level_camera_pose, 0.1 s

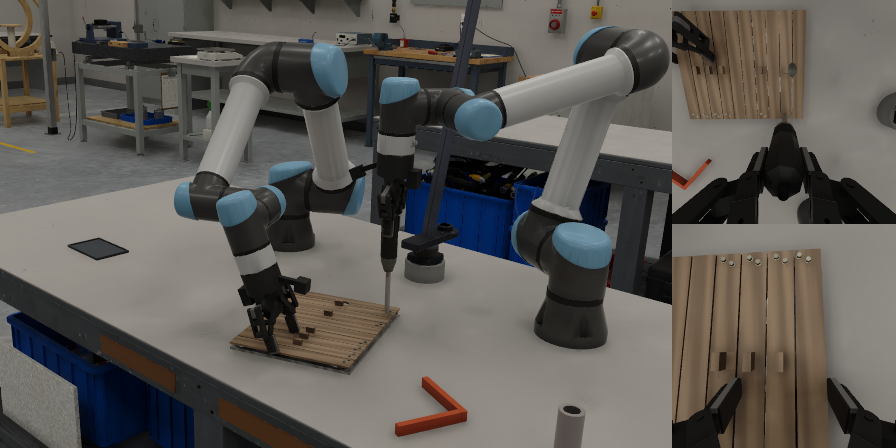R -84 668 1417, 34 94 -7, -38 7 -92, 85. L 130 472 1566, -1 100 0, 38 1 92, 35. Camera 698, 1 29 96, 100 -3 0
R479667604534594493462507408085 L532618641499600500538501592035

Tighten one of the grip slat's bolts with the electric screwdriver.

R479667604534594493462506408085 L532618641499600499538501592025
